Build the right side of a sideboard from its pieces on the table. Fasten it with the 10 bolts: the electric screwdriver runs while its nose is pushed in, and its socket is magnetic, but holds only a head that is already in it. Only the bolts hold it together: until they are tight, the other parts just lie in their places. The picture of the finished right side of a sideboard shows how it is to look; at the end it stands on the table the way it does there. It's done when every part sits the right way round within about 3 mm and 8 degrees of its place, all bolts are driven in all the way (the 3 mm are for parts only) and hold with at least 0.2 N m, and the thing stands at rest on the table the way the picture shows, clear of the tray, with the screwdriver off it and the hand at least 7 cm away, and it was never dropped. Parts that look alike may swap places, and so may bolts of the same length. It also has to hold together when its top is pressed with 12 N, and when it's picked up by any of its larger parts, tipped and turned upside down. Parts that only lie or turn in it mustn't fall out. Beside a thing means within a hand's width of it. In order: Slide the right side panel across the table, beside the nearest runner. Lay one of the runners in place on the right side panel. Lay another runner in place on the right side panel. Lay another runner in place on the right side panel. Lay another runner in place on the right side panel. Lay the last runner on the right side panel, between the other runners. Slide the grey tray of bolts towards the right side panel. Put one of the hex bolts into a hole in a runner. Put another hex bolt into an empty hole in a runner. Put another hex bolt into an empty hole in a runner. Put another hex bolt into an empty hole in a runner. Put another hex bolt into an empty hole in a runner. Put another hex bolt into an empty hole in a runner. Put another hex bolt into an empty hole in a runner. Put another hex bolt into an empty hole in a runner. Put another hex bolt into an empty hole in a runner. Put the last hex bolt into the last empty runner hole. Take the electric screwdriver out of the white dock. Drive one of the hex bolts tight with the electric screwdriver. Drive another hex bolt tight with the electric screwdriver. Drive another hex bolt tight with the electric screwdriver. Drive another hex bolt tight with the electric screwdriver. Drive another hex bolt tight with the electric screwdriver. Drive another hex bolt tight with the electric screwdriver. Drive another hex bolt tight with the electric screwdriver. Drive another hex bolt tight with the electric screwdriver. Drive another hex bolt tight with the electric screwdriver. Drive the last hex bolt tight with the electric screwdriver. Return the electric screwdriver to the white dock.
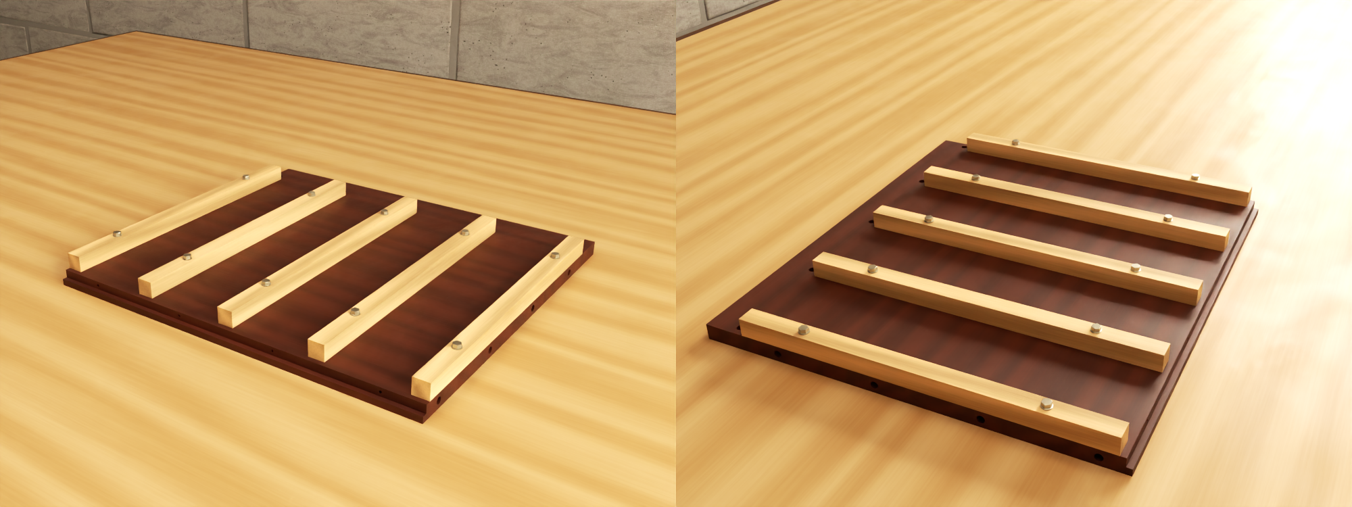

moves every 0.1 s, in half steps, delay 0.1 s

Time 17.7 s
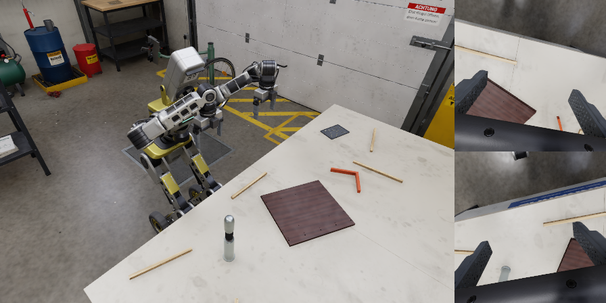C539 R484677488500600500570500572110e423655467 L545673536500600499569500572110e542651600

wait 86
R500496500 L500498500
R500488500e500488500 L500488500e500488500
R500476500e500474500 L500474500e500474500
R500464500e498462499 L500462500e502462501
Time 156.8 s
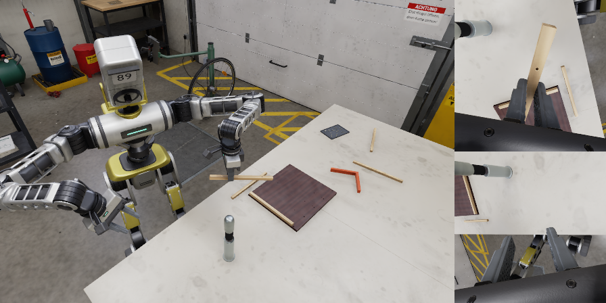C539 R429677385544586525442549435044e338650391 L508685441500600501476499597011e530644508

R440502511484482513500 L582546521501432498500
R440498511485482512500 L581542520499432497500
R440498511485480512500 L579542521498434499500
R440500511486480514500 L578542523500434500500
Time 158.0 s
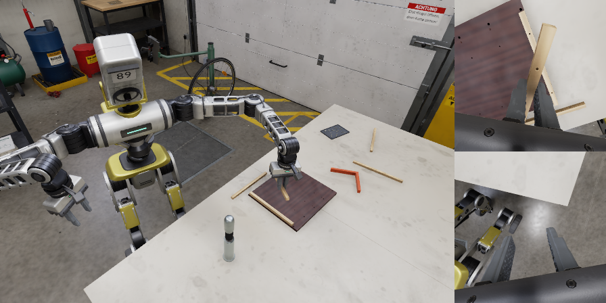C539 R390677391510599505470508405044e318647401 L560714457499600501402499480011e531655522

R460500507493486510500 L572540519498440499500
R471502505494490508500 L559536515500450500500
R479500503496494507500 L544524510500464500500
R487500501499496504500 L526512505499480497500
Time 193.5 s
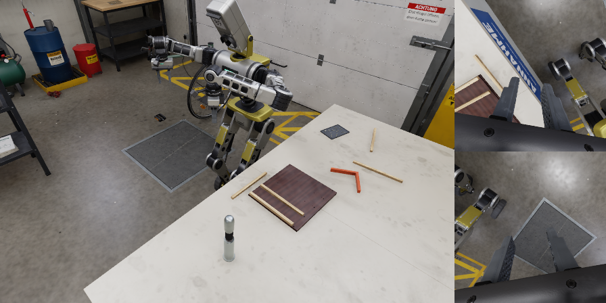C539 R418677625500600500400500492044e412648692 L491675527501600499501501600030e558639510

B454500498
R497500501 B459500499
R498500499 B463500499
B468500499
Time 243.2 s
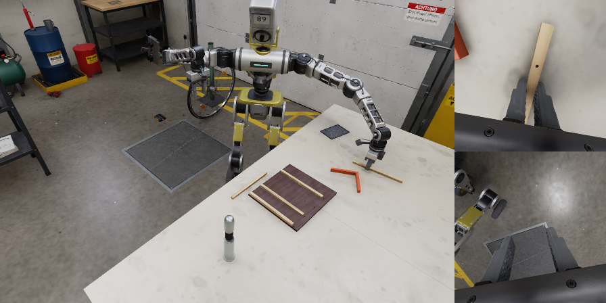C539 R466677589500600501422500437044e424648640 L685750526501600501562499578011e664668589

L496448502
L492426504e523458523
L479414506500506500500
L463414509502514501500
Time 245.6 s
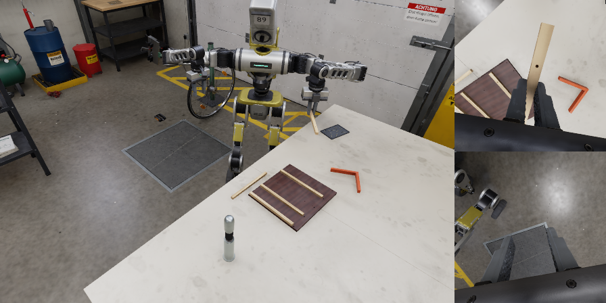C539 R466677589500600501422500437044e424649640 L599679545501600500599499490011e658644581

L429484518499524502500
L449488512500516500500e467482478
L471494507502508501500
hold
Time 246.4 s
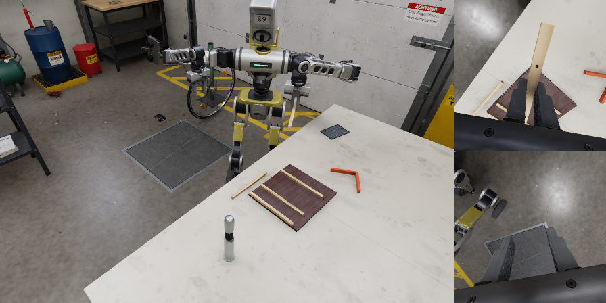C539 R466677589500600501422501437044e424649640 L582675549501600500596499471011e647640573

hold
R499500502 L498500499498502499500 B500500494
R493500510500504500500 L488500497498504499500 B500500482
R483500522500508500500 L473500494500508500500 B500500468
R476500532500510500500 L461500494500510500500 B500500455
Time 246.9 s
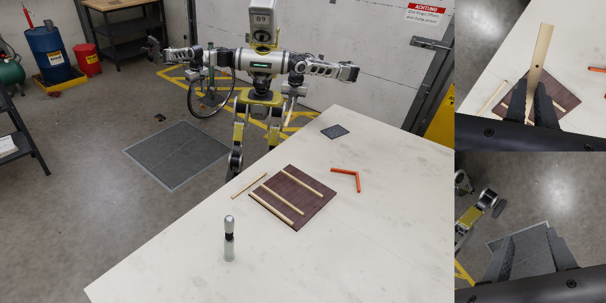C539 R463677594500600501419500442044e423649644 L577675548501600499594499466011e644639570

R477500538500510500500 L456500495500510500500 B500500444
R481500536500510500500 L459500497500510500500 B500500436
R486500532500508500500 L467500500500510500500 B500500431
R491500525500506500500 L474500502 B500500427
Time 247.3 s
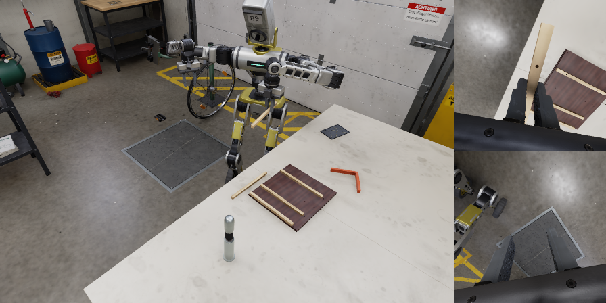C539 R450677619500600501407500464044e424650675 L548675545501600499582499443011e621639554

R496500517500504500500 L483500503499504502500 B500500426
R499500509 L492500502 B500500429
R501500498 L500500500 B500500434
R501500488500498500500 L509500497500498500500 B500500441
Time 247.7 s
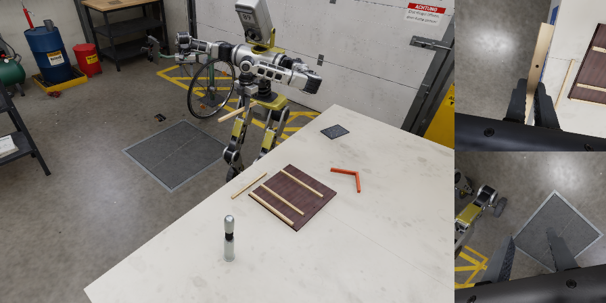C539 R444677645500600500401500488044e433650708 L521675550501600499565499424011e593638541

R502500479500496500500 L519500493500494500500 B500500451
R502500472500492500500 L527498489500492500500 B500500463
R502500465500490500500 L534498484500490500500 B500500477
R501500458500490500500 L540500483500490500500 B500500490
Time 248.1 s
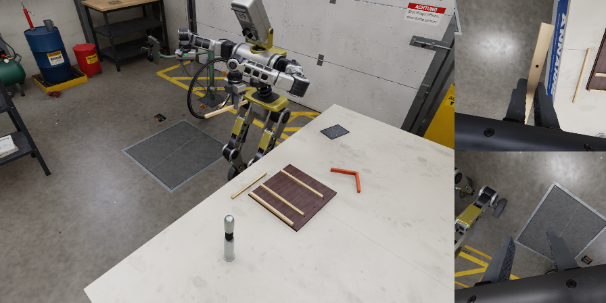C539 R444677655500600500400500497044e440650722 L512675553501600499559499419011e579639536

R501500458502490501500 L542502484500490500500
R502500465502492501500 L532500488500490500500
R500500478500494500500 L519500493
R499500490 L508500498
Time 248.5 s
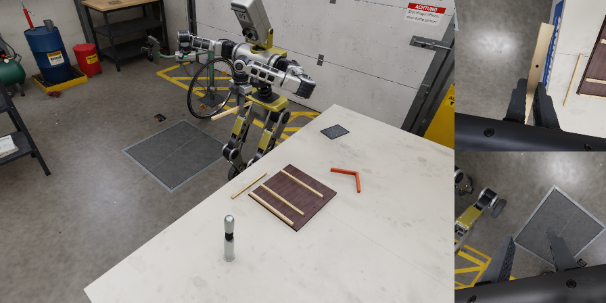C539 R444677648500600501400500491044e437649715 L518675551500600499563499423011e585640535

L504500501
hold
hold
R500500500 L498500499500498500500
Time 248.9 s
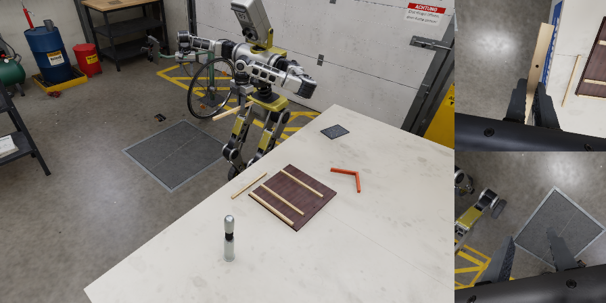C539 R444677648500600501400500491044e436649714 L519675551500600499563499423011e586640535

hold
L500500500500500500500
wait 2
B501500500
B506500500
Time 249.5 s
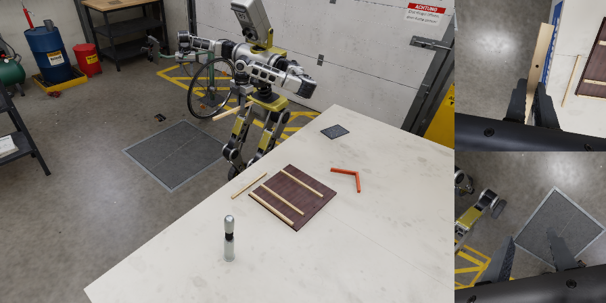C539 R444677648500600501400500491044e436649714 L519675551501600499564499423011e586640535

B514500500
B523500500
B532500501
B540500501
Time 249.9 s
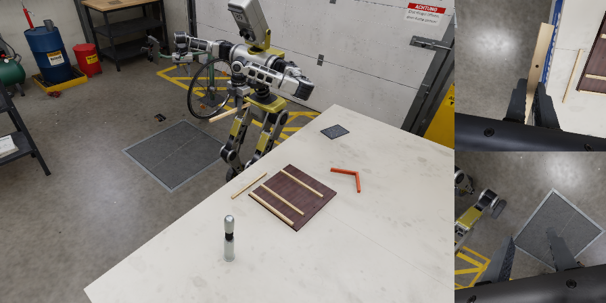C539 R439677643500600500400500491044e432649710 L514675546500600498564499423011e582640531

B547500501
B553500500
B559500500
B563500501
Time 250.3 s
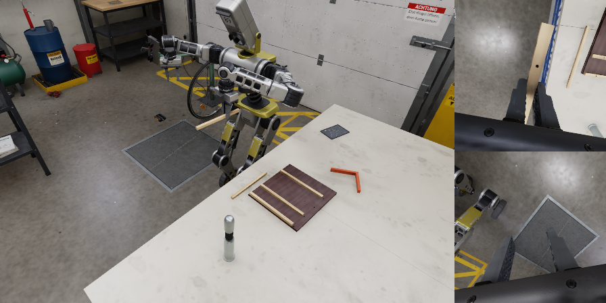C539 R424677627500600500400500490044e418649695 L499675530500600499564499423011e569640517

L501500498 B566500501
B568500501
L500500500 B568500501
B568500501
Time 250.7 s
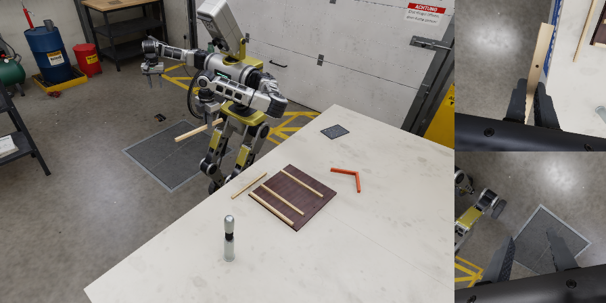C539 R404677605500600501400500490044e398649674 L479675509501600499564499423011e549640496

B567500501
B565500501
B561500501
B556500500
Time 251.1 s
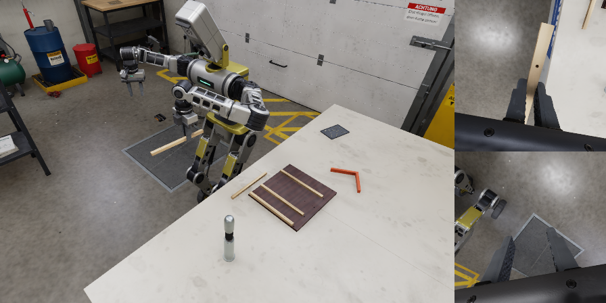C539 R383677584500600501401500490044e377649652 L459675487501600499564499424011e529640475

B550500500
B543500501
B536500501
B528500500
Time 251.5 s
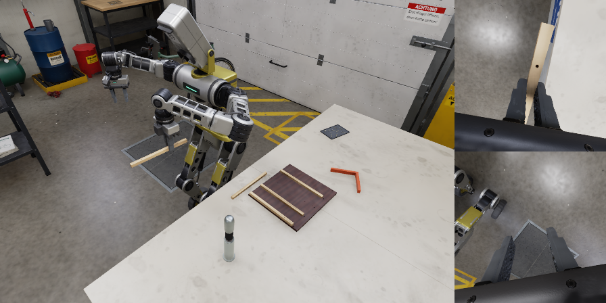C539 R369677568500600501401500490044e362649636 L445675472501600499565499424011e514640459

B519500500
B510500500
L501498503 B503500501
R501500498 L504498501 B500500505
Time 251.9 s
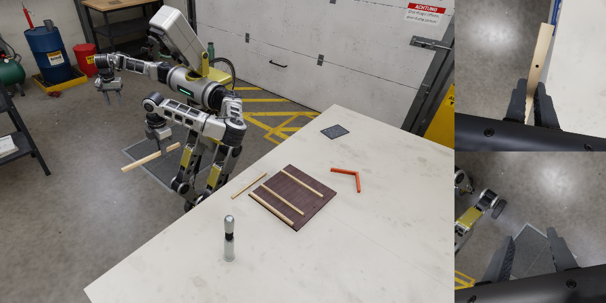C539 R364677563500600501401500490044e355649629 L440675467501600499565499424011e507640452

R501500491500498500500 L509500497500498500500 B500500512
R502500482500496500500 L516500494500496500500 B500500519
R503500478500494500500 L521500494500494500500 B500500526
R504500479500494500500 L522500495500494500500 B501500532
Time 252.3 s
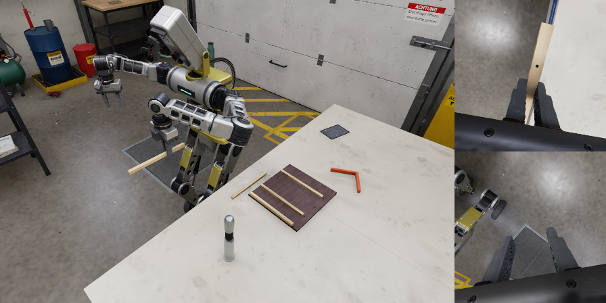C539 R365677556500600501401500483044e353649623 L447675465501600499569499428011e513641453

R504500479500494500500 L521500494500494500500 B501500538
R504500479500494500500 L521500494500494500500 B500500543
R506500480500494500500 L521500497500494500500 B500500549
R508500481500496500500 L521500497500496500500 B500500555
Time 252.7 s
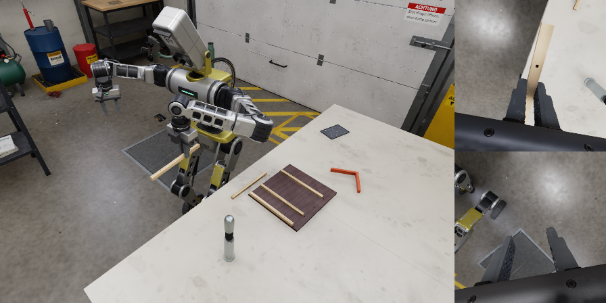C539 R369677538500600501406500467044e347649604 L465675462501600499580499441011e531641459

R506500480500496500500 L520500499500496500500 B500500560
R507500483500494500500 L519500500500496500500 B500500564
R507498486 L516498501500496500500 B500500568
R506500487499496502500 L513500502500496500500 B500500571
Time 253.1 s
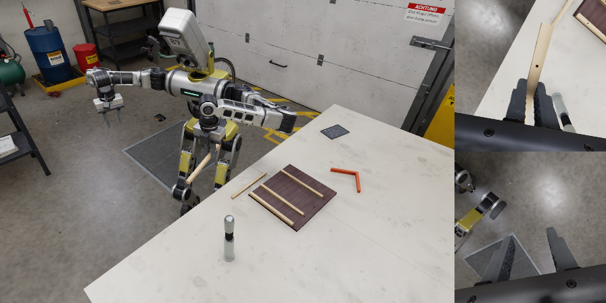C539 R379677516500600501415501447044e344648576 L490675463501600499591499460011e554642473

R508500488 L515500503500496500500 B500500575
R508500491500496500500 L514500504500496500500 B500500578
R507500493 L512500503 B500500580
R506500494500498500500 L508500503500498500500 B500500582
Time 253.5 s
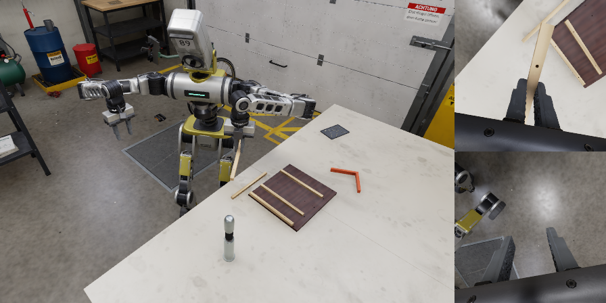C539 R400677491499600501434500425044e350648535 L521675472501600499599499488011e582643504

R506500494498498499500 L505500503 B500500583
R505500496 L505500503500498500500 B500500584
B500500584
R501500498500500500500 B500500583
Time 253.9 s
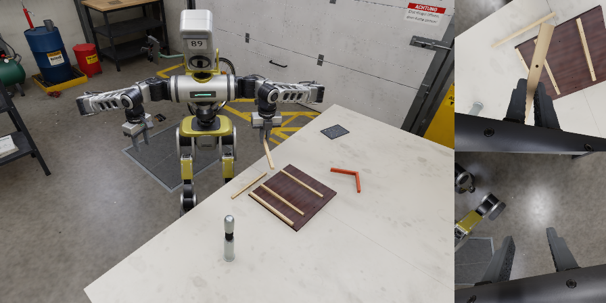C539 R421677476500600500454500411044e360648512 L543675486501600499599499512011e594643527

R500500500 B500500582
R499500502 B500500581
R496500502 L498500499 B500500580
R494500501 L496500495 B500500577
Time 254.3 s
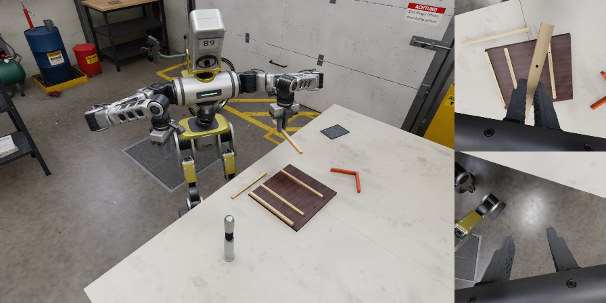C539 R447677466500600500477500403044e379648485 L562675506501600500593499536011e602643558

R492500502500502500500 L494500494501502498500 B500500574
R489500502 L494500491501504498500 B500500570
R489498502500504500500 L494498491500504500500 B500500566
R487500501500504500500 L495500489 B500500562
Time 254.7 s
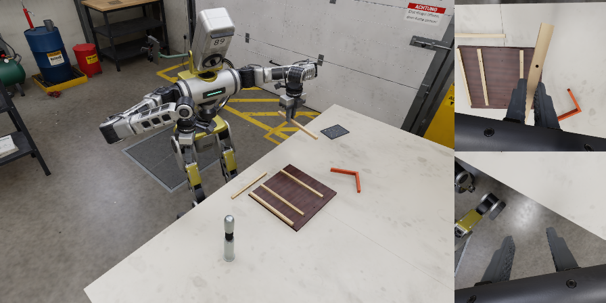C539 R469677463499600500498500400044e400648466 L574675526502600500584498554011e601643586

R486500500500504500500 L494500487500504500500 B500500558
R486500500500504500500 L493500486500504500500 B500500552
R484500499500504500500 L494500484500504500500 B500500547
R482500498500504500500 L495500482500506500500 B500500541
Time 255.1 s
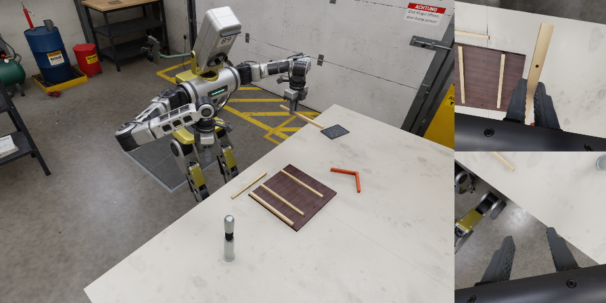C539 R486677463499600500513500401044e420649454 L580675542501600501574499567011e596642609

R479500498500504500500 L493500481500506500500 B500500535
R479500498500506500500 L493500481500504500500 B500500529
R478500497500506500500 L494500479500504500500 B500500523
R479500496500506500500 L495500478500506500500 B500500516
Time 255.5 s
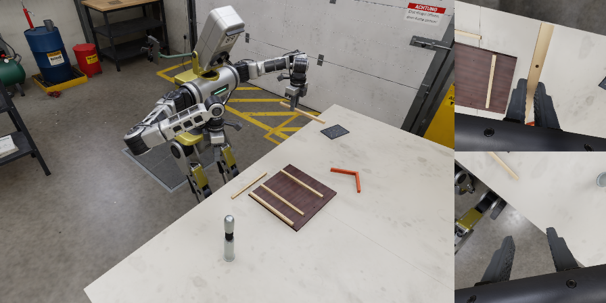C539 R492677464499600500518500402044e426649451 L581675548501600501571499571011e593642615

R479500496500506500500 L495500478500506500500 B500500509
R476500496500506500500 L493500478500506500500
R478500497500504500500 L493500481500506500500e499490483
R485500497500504500500 L495498485
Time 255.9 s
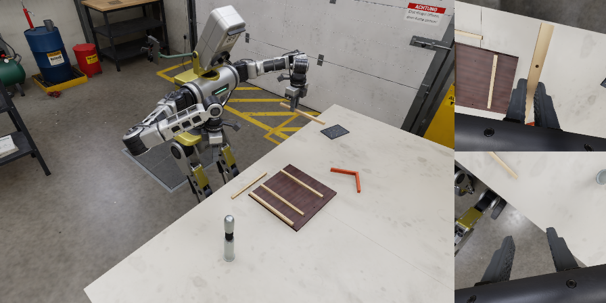C539 R489677464499600500516500401044e425649451 L581675545501600501572499569011e592641614

R493500500 L498498492498502499500
R497500501 L501500496
hold
hold
hold
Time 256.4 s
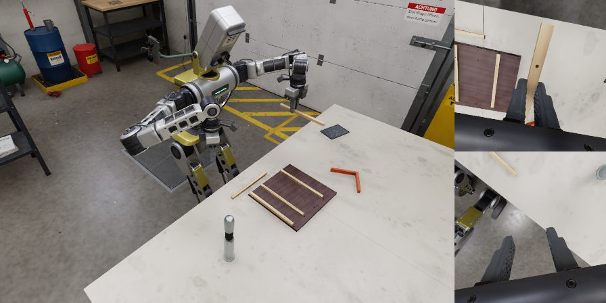C539 R488677464499600500515500401044e423650452 L580675544502600500573499568011e592640612

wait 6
L501508496
L502522487
L503540473
L506558461
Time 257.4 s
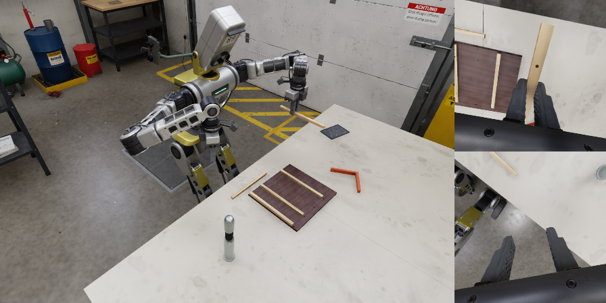C539 R488677464499600500515500401044e423650452 L581679542502600500573499568011e593641611

L506570454
L506578451
L507582449
L505582448
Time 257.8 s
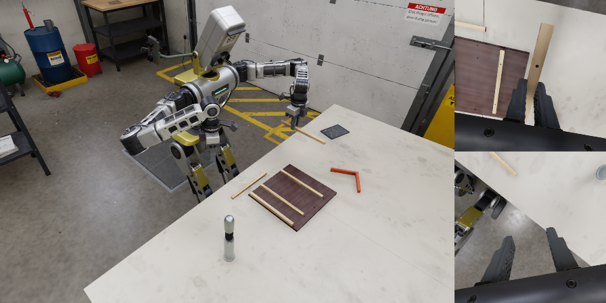C539 R488677464499600500515500401044e423650452 L583697530501600501573498568011e594649601

L505582446
L505582446
L506580447
L507574449497500498500
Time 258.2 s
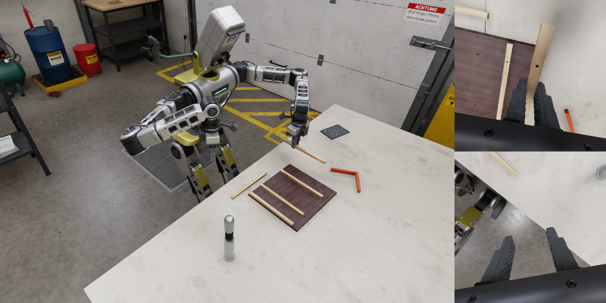C539 R488677464499600500515500401044e423650452 L584713520501600501573498568011e593655593

L506562458
L505544470
L504524483
L502510494
